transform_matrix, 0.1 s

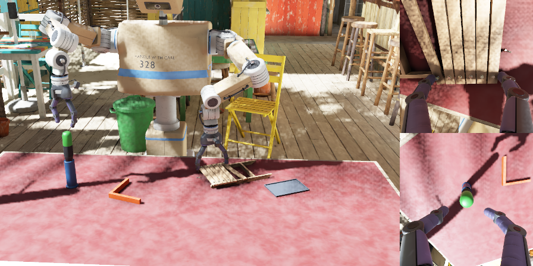R 474 -315 271, 0 0 -100, 50 87 0, 64, tips 0 -41 146, 0 40 146. L 306 232 34, -2 5 -100, 40 -92 -5, 114, tips 0 65 148, 0 -66 149. Base. Camera 1936 270 828, -93 -5 -37, -6 100 0
right matrix: -0.866 0.500 0.002 0.474 0.500 0.866 -0.003 -0.315 -0.003 -0.002 -1.000 0.271; gripper: 0.064; thumb: 0.000 -0.041 0.146; index: 0.000 0.040 0.146
left matrix: 0.916 0.400 -0.021 0.306 0.400 -0.915 0.048 0.232 -0.001 -0.052 -0.999 0.034; gripper: 0.114; thumb: 0.000 0.065 0.148; index: 0.000 -0.066 0.149
base: 0.000 0.000 0.000

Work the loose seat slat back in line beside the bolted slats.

right matrix: -0.866 0.500 0.002 0.474 0.500 0.866 -0.002 -0.315 -0.003 -0.001 -1.000 0.271; index: 0.000 0.041 0.146
left matrix: 0.916 0.400 -0.019 0.305 0.400 -0.915 0.056 0.233 0.005 -0.058 -0.998 0.034; gripper: 0.099; thumb: 0.000 0.058 0.150; index: 0.000 -0.051 0.152
